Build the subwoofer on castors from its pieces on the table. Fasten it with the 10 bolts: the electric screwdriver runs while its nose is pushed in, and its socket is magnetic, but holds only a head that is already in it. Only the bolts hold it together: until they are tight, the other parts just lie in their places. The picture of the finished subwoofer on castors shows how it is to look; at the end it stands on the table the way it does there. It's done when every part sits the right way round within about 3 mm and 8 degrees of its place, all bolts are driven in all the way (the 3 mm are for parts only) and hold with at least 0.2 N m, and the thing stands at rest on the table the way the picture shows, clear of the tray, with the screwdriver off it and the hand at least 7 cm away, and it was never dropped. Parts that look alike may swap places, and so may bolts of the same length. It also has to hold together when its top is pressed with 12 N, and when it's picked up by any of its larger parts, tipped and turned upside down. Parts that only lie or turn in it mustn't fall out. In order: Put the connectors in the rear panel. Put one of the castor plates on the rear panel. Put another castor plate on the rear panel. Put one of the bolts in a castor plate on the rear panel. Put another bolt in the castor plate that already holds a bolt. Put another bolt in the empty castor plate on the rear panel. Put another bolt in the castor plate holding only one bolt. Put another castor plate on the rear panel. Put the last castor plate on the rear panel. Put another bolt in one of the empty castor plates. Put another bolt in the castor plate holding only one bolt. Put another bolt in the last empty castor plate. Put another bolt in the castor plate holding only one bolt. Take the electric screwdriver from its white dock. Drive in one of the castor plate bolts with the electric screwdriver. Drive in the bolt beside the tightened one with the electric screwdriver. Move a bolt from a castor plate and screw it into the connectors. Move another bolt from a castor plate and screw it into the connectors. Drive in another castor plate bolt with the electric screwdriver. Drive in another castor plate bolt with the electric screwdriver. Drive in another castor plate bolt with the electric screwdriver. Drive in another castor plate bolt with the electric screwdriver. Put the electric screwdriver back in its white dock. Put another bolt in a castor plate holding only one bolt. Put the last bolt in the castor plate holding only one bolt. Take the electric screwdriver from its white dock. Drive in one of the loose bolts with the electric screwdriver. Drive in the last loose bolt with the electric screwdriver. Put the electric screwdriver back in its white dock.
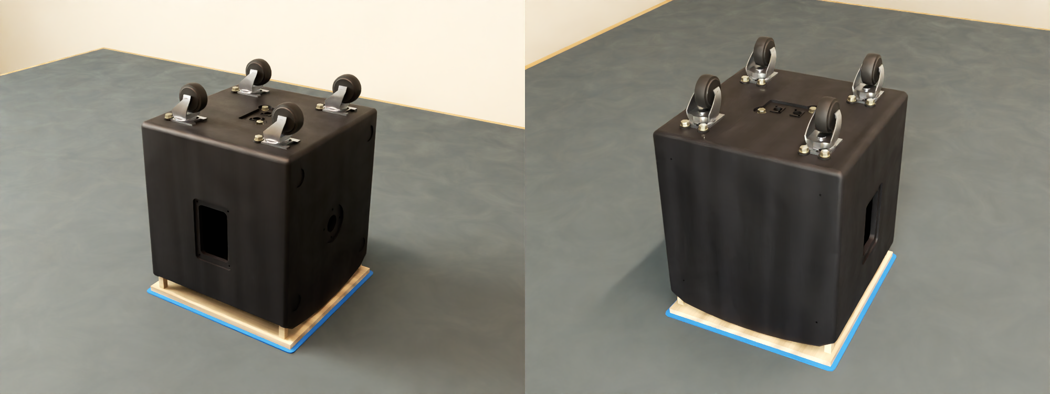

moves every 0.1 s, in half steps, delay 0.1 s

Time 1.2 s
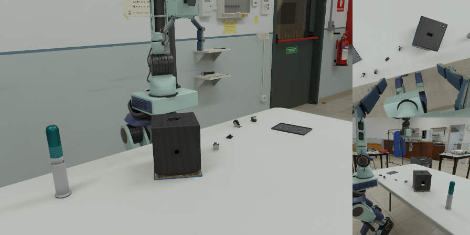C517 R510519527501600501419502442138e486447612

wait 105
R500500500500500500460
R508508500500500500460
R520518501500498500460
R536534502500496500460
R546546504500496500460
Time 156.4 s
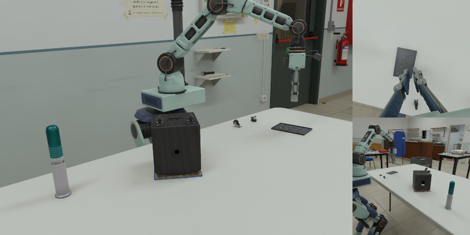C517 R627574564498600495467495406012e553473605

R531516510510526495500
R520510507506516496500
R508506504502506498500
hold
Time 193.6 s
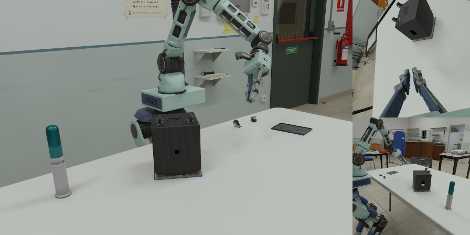C517 R572564527471570434457552574010e525463592

R538522540513530481500
R538520540513530479500
R538520540513528479500
R536520540511528481500
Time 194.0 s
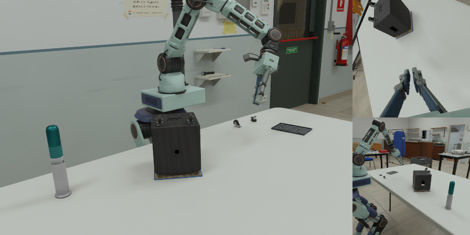C517 R581568536469580449483548586010e530467588

R536522540511530481500
R536524542513530479500
R534524540513530479500
R536524544513530479500
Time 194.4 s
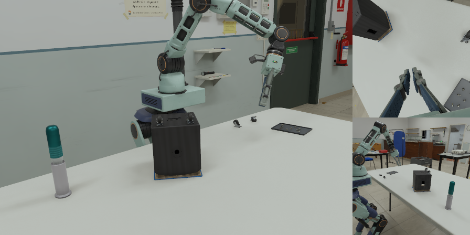C517 R588573545470587462506542591010e533469587

R539526548513530479500
R539528548513530479500
R541528548513530479500
R543528550513528481500
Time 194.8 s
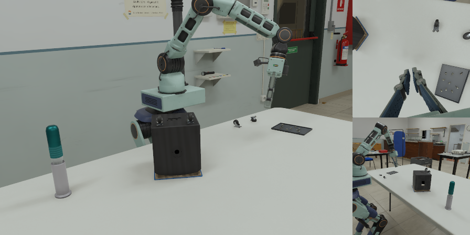C517 R597579556478595478536529589010e535472585

R545526552513528481500
R547530554513528479500
R547534556511528479500
R545536558511526481500
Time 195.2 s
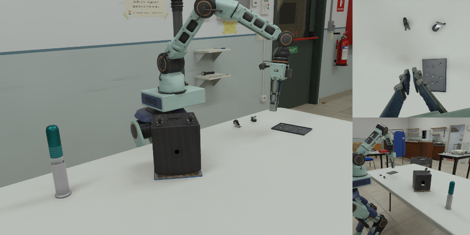C517 R606585567487599489555516582010e537474584

R541538554509522486500
R532540542507516490500
R522540531506510492500
R511538515
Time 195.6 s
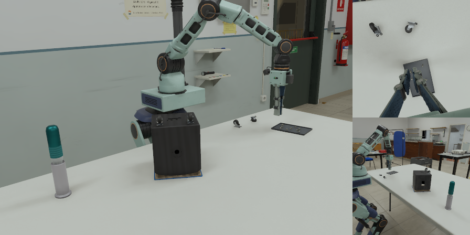C517 R616594579497600498570504571010e542478583

R502532506
R500516502
hold
hold
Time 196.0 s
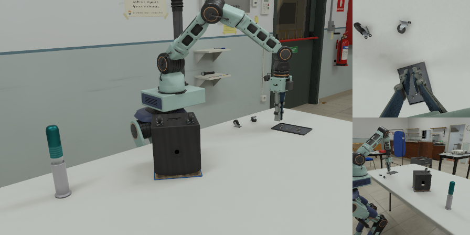C517 R616600580498600499571502571010e543480583

hold
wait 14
R502502498
R502506498
R502510496
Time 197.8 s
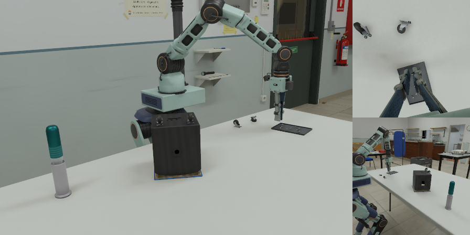C517 R616600580498600499571502571010e543480582

R504510496
R504508496
R502508496
R502508496
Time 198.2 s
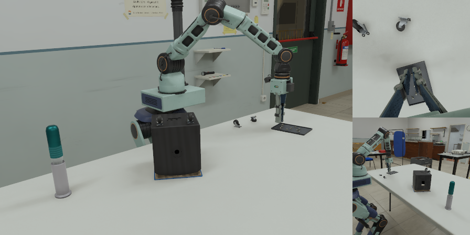C517 R617602579498600499571502571010e544481582

R502510496
R500510498
R500510496
R500510498
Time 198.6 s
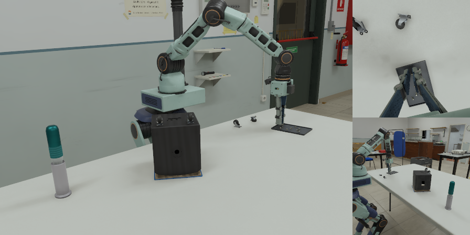C517 R617604579498600499570502571010e545483581

R502510498
R502508500
hold
R500504500
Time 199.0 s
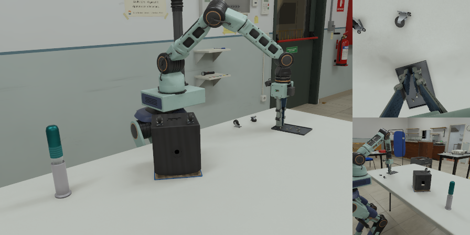C517 R618606578498600499571502571010e546484581

R500504500
R500504500
R500504500
hold
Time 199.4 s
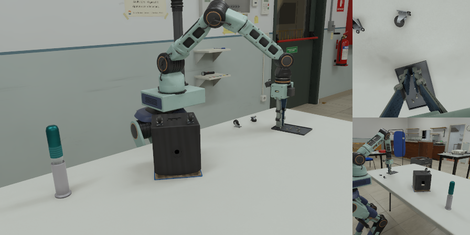C517 R618606578498600499571502571010e546484580

R500504500
R500504500
R500500500
hold
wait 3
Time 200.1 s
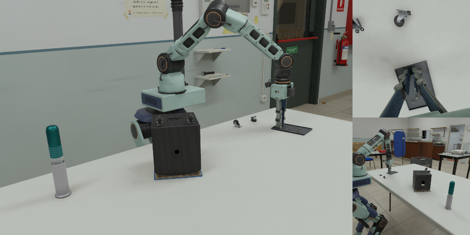C517 R618607578498600499571502571010e546484580

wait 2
R500500500500500500490
hold
R500502500
hold
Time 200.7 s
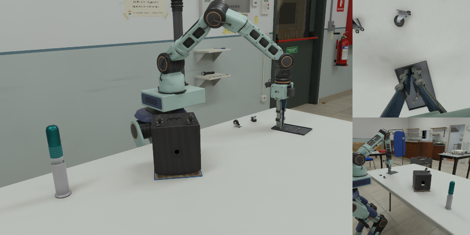C517 R618607578499600499571502571007e546484580

hold
hold
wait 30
R500498498
R498484496498498500500
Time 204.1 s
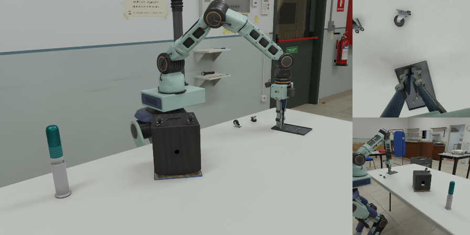C517 R618607578499600499571502571006e546484580

R493472486496494500500
R480470467492486502500
R469476446488480505500
R463482434486476505500
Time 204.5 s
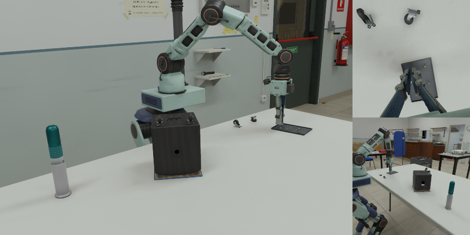C517 R615602573498600494565506576006e543481581

R458486426484474507500
R458490424482472509500
R458492428482474509500
R456486428483472511500
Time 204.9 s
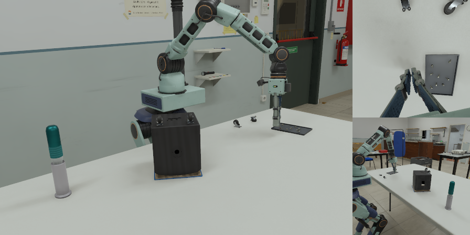C517 R606599557495598482548518586006e538478580

R452482428485472513500
R450482430485472513500
R451482434485472515500
R451480436485472517500
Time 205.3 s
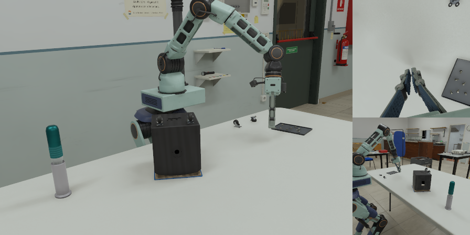C517 R595595541492595469527532591006e533475579

R451478436487474517500
R449478439487474517500
R447476439487474519500
R447474445489474521500
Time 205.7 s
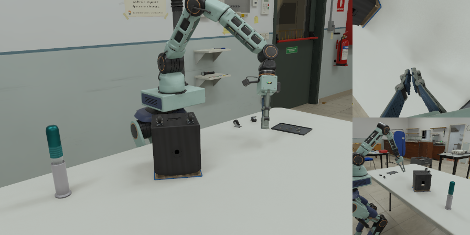C517 R584590527488590458503543590006e528472580

R443474449489476521500
R441474449489476521500
R441472449491476522500
R443472451493476524500
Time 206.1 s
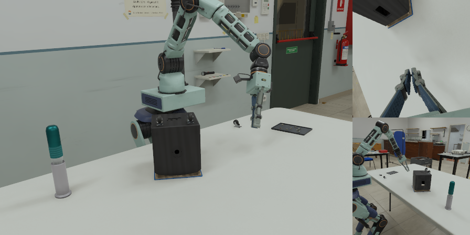C517 R570584514483583447476548584006e522468581

R441468453493476526500
R440466455493478526500
R438466457493478526500
R436466457493478526500
